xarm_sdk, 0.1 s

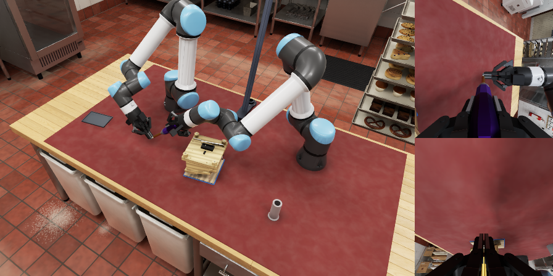R 420 -331 88, 0 61 -80, -100 0 1, 1. L 419 -177 208, 0 -72 -69, 0 -69 72, 30. Camera 1221 484 1143, -62 -36 -70, -52 86 2
right.set_servo_cartesian([419.6, -330.5, 87.7, 179.5, 37.3, -90.5])
right.set_gripper_position(14)
left.set_servo_cartesian([418.7, -176.9, 207.8, 133.9, -0.3, 0.0])
left.set_gripper_position(299)

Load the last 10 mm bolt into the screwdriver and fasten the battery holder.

right.set_servo_cartesian([419.5, -326.7, 91.2, 179.5, 37.3, -90.1])
right.set_gripper_position(0)
left.set_servo_cartesian([418.7, -176.5, 208.3, 133.6, -0.3, 0.0])
left.set_gripper_position(202)
